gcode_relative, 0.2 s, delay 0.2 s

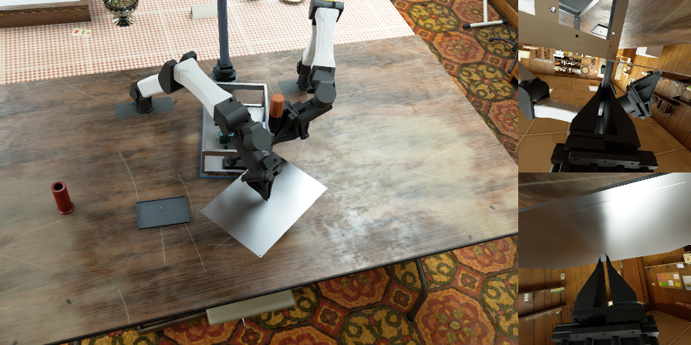R 609 -42 897, 61 40 -68, -56 83 -2, 7. L 443 30 925, 23 -94 -26, 97 23 1, 10. Camera 1401 -410 2071, -58 25 -78, 29 95 9

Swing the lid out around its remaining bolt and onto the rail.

T1 G91 G1 X0.0 Y0.0 Z0.0 A0.0 B0.0 C0.0 S0.0
T2 G91 G1 X-0.4 Y-0.3 Z0.0 A0.1 B0.1 C7.5 S0.4
